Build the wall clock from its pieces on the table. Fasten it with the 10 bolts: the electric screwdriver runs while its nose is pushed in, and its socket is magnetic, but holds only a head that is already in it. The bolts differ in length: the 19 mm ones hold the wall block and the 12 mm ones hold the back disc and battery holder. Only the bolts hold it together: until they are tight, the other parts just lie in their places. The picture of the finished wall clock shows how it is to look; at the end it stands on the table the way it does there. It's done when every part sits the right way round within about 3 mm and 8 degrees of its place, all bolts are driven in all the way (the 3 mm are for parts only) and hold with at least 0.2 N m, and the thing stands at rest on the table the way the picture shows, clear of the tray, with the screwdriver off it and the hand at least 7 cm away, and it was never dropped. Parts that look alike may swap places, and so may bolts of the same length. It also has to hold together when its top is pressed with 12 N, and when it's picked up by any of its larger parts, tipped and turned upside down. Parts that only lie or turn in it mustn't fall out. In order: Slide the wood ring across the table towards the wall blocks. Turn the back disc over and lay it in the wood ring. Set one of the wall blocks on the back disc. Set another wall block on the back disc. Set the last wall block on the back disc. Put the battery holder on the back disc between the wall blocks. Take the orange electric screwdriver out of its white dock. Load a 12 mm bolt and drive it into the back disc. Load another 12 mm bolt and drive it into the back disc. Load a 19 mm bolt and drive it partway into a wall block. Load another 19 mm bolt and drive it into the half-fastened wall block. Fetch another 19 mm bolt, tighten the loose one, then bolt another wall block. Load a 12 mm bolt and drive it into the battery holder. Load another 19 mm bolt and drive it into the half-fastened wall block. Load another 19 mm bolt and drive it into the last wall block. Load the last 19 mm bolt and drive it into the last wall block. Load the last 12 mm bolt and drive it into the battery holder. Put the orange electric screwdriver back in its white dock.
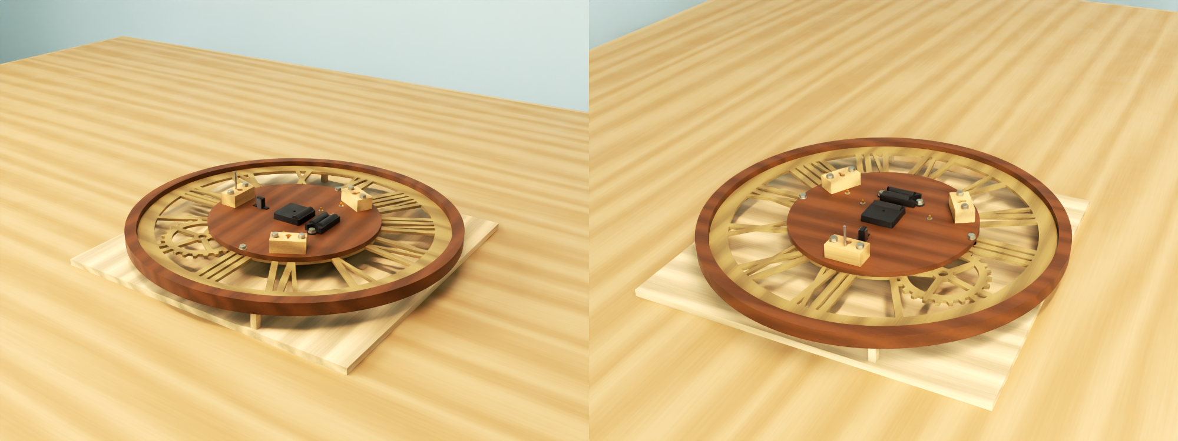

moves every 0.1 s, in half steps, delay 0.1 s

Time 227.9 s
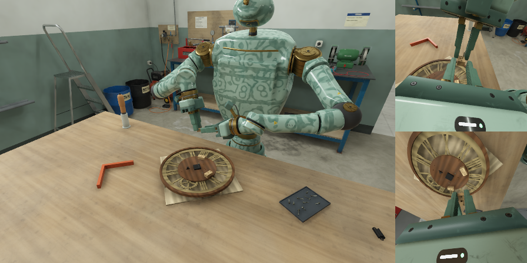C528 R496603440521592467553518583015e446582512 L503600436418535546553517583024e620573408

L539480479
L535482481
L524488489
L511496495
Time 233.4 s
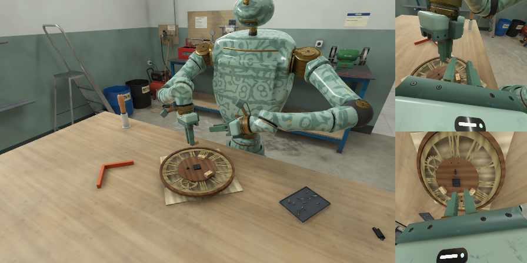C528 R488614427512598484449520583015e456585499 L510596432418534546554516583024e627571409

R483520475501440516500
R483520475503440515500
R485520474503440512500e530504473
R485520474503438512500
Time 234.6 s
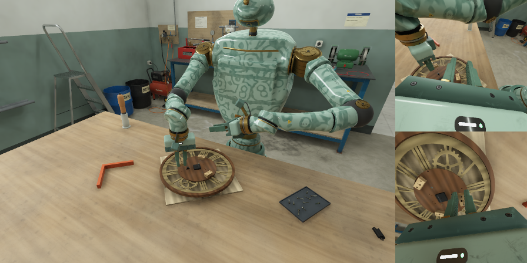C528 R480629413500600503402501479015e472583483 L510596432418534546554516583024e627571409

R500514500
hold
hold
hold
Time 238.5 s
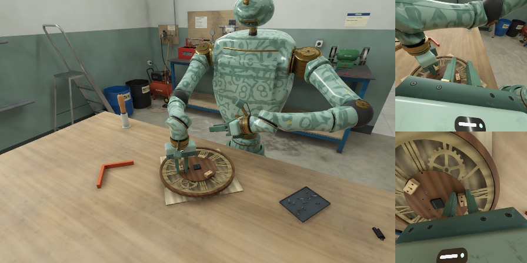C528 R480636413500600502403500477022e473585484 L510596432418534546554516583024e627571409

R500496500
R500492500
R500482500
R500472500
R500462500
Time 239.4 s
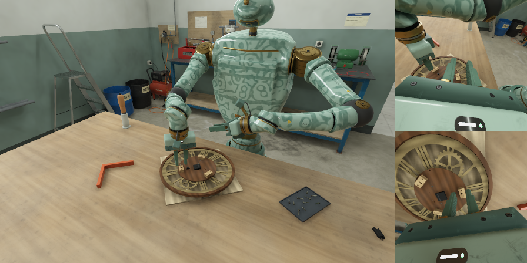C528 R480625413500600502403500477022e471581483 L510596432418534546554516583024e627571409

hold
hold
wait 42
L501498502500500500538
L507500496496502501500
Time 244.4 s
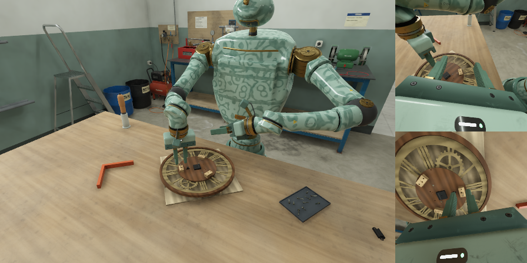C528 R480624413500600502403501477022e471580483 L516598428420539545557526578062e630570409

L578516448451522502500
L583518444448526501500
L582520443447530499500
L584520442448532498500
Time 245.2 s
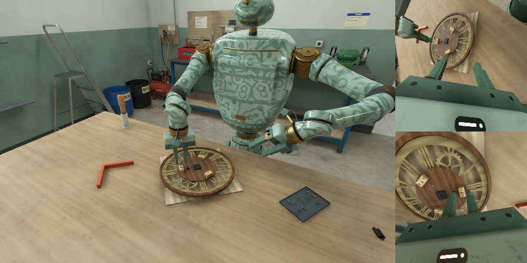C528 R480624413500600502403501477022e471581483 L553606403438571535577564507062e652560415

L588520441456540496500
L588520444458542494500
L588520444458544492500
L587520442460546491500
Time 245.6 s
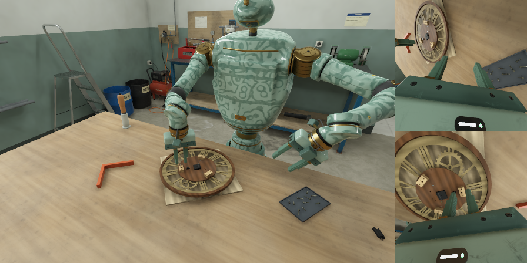C528 R480624413500600502403500477022e470581482 L570610392449581529575558468062e656558417

L585518441463546491500
L587516440464548490500
L589518438466548489500
L590518440469550487500
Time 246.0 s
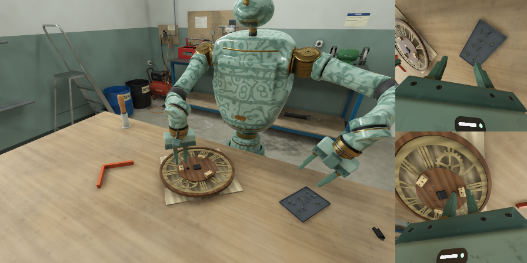C528 R480624413500600502403500477022e470581483 L589614379463591521560540430062e659556419

L591516442471552486500
L589516443473552484500
L588516441474552483500
L587518442476552482500
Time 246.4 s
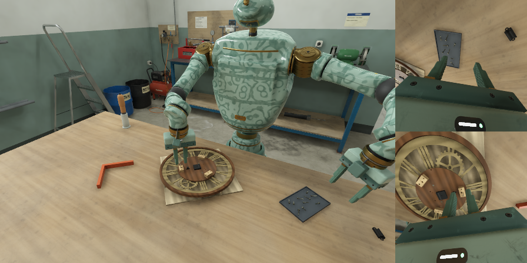C528 R480624413500600502403500477022e470581483 L611618365481598511526516405062e660557419

L585518443478552481500
L575518450483548482500
L558522461487542484500
L539526472489530488500
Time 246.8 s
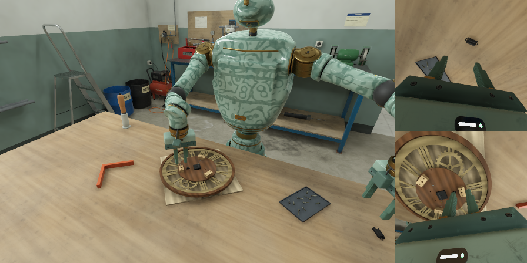C528 R480624413500600502403500477022e470581483 L627622355496600504492503400062e658558418

L522528483492518491500
L508524490497510495500
L499516496e492500496
L499508498
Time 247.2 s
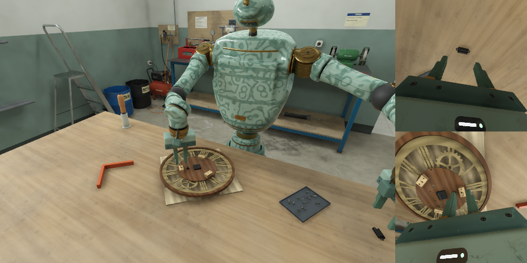C528 R480624413500600502403500477022e470581483 L630627352500600501483501402062e656560417

hold
hold
hold
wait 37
L501502502500500500490
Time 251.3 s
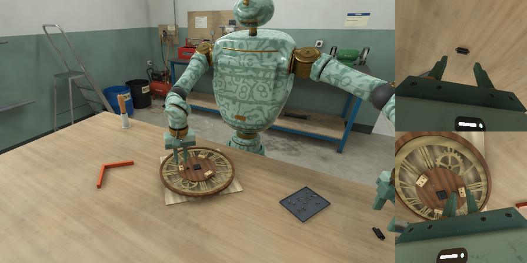C528 R480624413500600502403500477022e471581482 L630628352500600501483501401062e656560417

L503510501
L506520498500498500500
L508530497
L506538498499498498500
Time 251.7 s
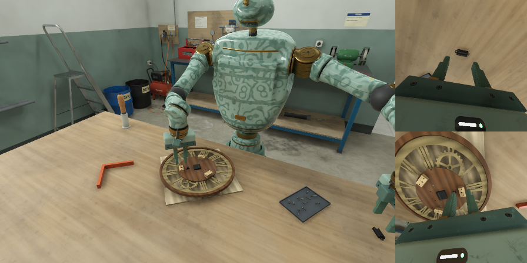C528 R480624413500600502403500477022e471581482 L630631351500600501484501401052e655561417

L506542498
L506540498498498501500
L503532501
L503522501
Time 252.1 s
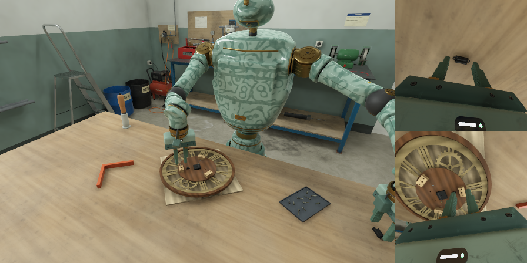C528 R480624413500600502403500477022e471581482 L632641351500600501485500401052e653565417

L500514500
L498508501
hold
hold
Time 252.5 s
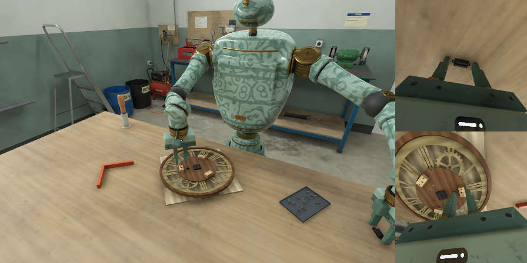C528 R480624413500600502403500477022e470581483 L632643351500600500485500401052e652566417

L501498502499500498460
L500498500500500500460
L500498500500500500460
L500500500500500500490
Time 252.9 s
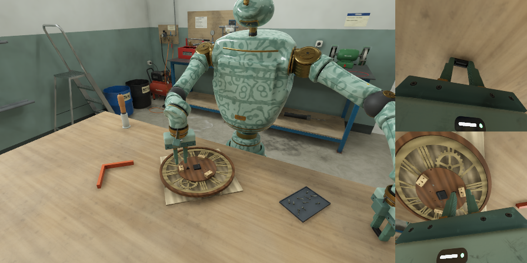C528 R480624413500600502403500477022e471581482 L632643351500600500485500401032e652566417

L500500500500500500490
L500500500500500500490
hold
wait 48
R500494500 L501496502
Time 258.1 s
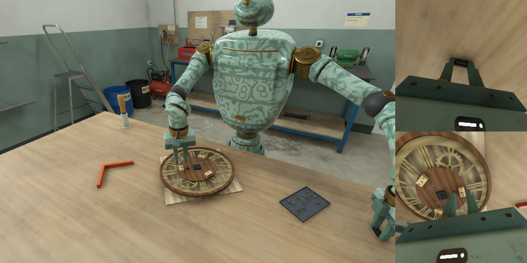C528 R480624413500600502403500477022e471581482 L632643351500600500485500401032e652566417

R500488500 L501488502
R499480506500504500500 L495478503500508500500
R493472514500508500500 L487470509500518500500
R485468532500514500500e471500522 L469468518500528500500
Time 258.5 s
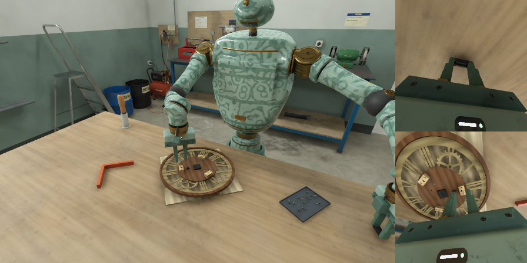C528 R480621413500600502402500479022e470580482 L631640351500600500481500402032e653565417

R478466550500520500500 L450468529500540500500
R470468570500524500500e427488556 L429474538500548500500
R464476587500526500500 L416482547501552502500
R461482593500526500500 L407486552501554502500
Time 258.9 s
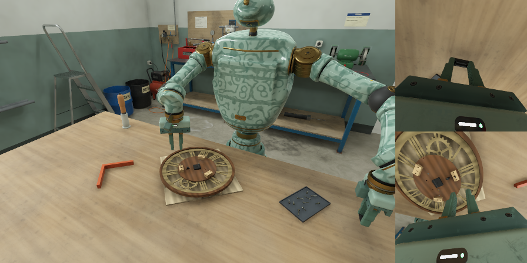C528 R474614425500600501400500495022e459579490 L619634358501600500452500412032e655563418

R463484592502528499500 L407488555500554500500
R462482590502528499500 L406488553500554500500
R460480592502526499500 L405490552501554502500
R460480594502526499500 L405490552503554501500
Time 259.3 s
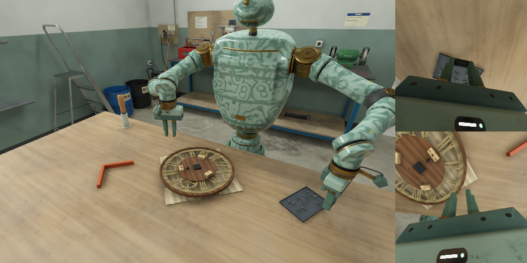C528 R465610447499600500401499517022e441574513 L596631370500600499418500443032e651565416

R460480594502528499500 L404492550502554499500
R461480586502526499500 L406494551500554500500
R466482575502522499500 L409494551500554500500
R475486560502518499500 L409494551501554502500
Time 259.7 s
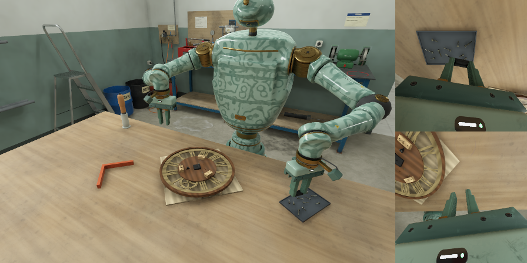C528 R457606463499600500406500533022e435569528 L578630380501600500403501476032e643568413

R483490540502512499500 L408492549501554502500
R492494520 L409494551498554501500e432510485
R497498507500502500500 L408496554498554501500
L408496554501554502500
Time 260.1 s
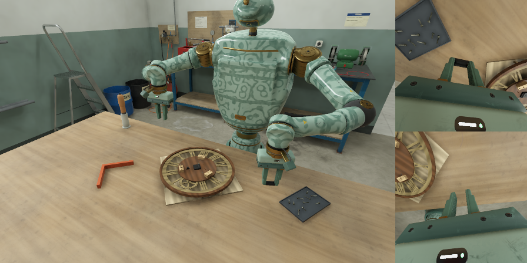C528 R454604471500600500408500540022e432565538 L555629392500600499403500522032e626572409

L407496552501554502500
L407494552500554500500
L407492552498554501500
R501498502 L408492554498554501500
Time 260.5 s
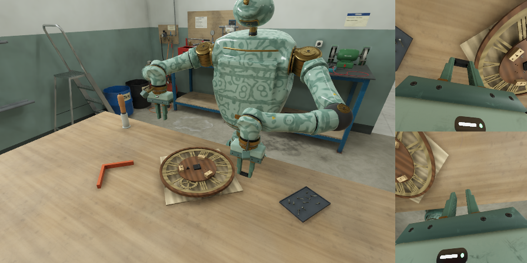C528 R454604471500600500408500540022e432565538 L537628402500600500417500555032e612574408

L408494554500554500500
L410492553500554500500
L410490553499554503500
L418494547499550503500
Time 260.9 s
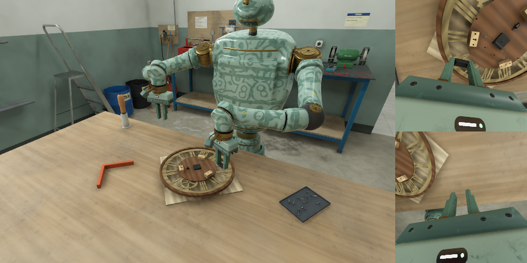C528 R454604471500600500408500540022e432565538 L515626415500600500451500587032e587575413

L433502540498544501500
L451510528498534501500
L472518516499522503500
L488520508501512502500
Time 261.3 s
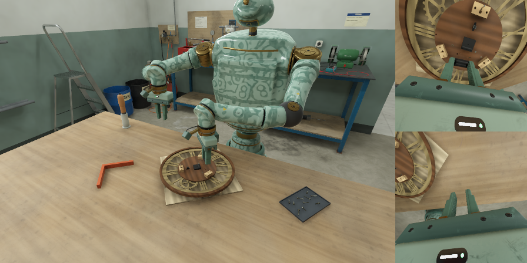C528 R454604471500600500408500540022e432565538 L503628421500600499475501597032e576576419

L497516502
L500510500
hold
hold
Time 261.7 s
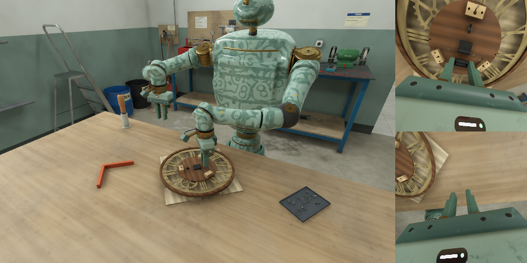C528 R454604471500600500408500540022e432565538 L503631421500600500477500597032e575578420

L500498500
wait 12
L501504502
L501508502
L501514502
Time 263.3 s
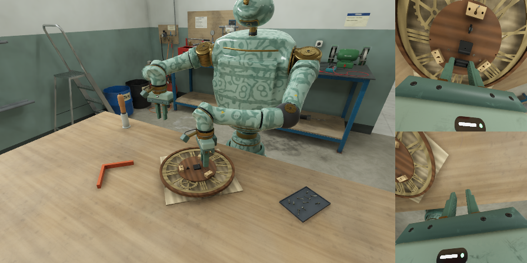C528 R454604471500600500408500540022e432565538 L503632421500600500477500597032e575578421

L501516502
L501514502
L502510499
L502506499
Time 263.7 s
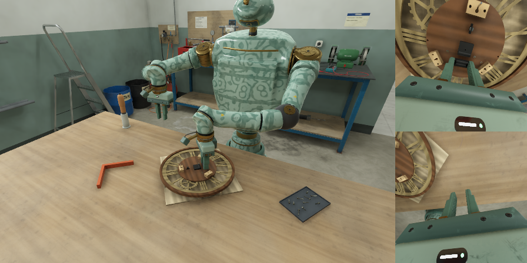C528 R454604471500600500408500540022e432565538 L503635422500600500477500597032e576580421

L500504500
hold
hold
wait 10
L500504500500500500515
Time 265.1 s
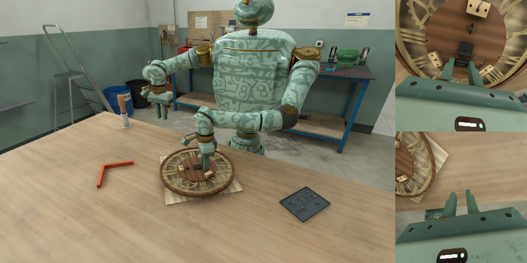C528 R454604471500600500408500540022e432565538 L503635422500600500477500597032e575580422

hold
hold
hold
L500500500
L502496499
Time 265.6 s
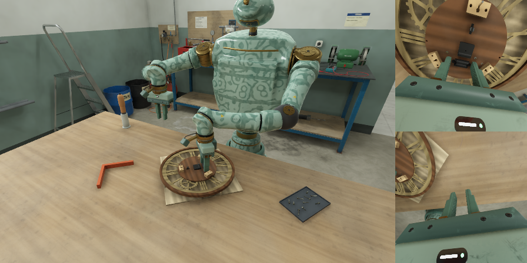C528 R454604471500600500408500540022e432565538 L503636422500600500477500597047e575580422

L502490499
L500480500
L501470502
L501462502
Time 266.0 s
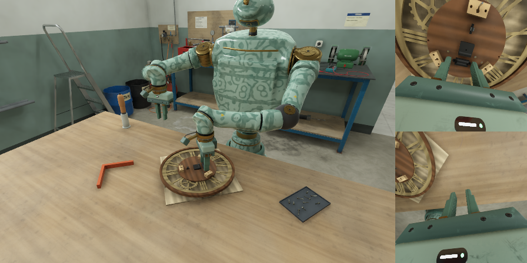C528 R454604471500600500408500540022e432565538 L503633421500600499477500597047e576578420

L501460502
L501466502
L501474502
L500486500
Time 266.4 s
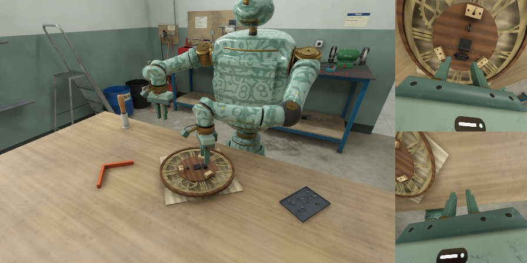C528 R454604471500600500408500540022e432565538 L503626422500600499477501597047e576575419

hold
hold
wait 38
L500496500
L500492500
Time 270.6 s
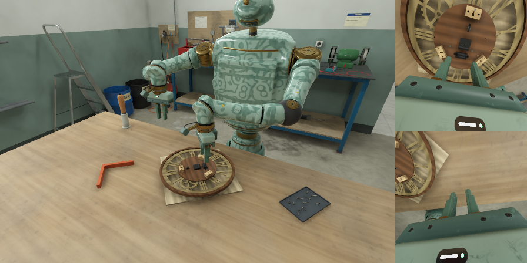C528 R454604471500600500408500540022e432565538 L503624422500600500477500597047e575574418

L500484500
L502476499
L502472499
L502472499
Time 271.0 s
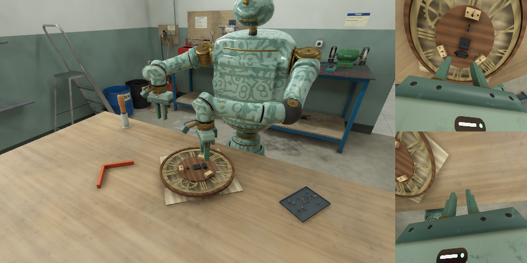C528 R454604471500600500408500540022e432565538 L503621421500600499477500597047e575572417

L500476500
L501482502
L499490503
hold
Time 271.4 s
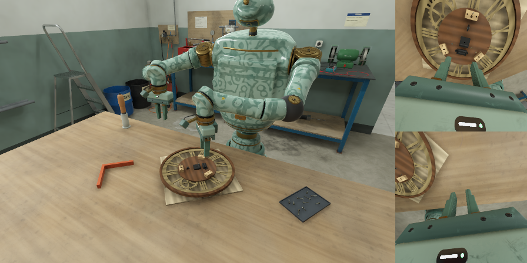C528 R454604471500600500408500540022e432565538 L503616421500600499477500597047e575569416

hold
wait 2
B500501500
B499510500
L503498501 B499524500
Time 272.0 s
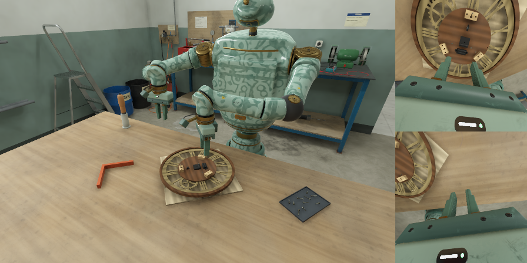C528 R454604471500600500408500540022e434565538 L503616421500600500477500597047e576569416

B498535500
B498539500
B498533500
B499519500
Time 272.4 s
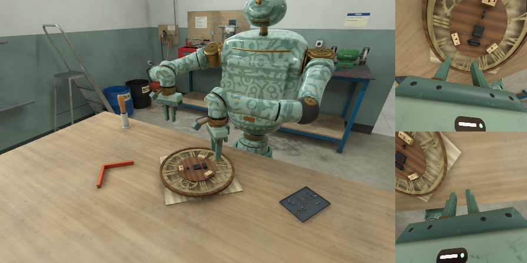C528 R468604463499600500408500540022e447565531 L517616414500600500477500597047e590569409

hold
hold
hold
R503498501
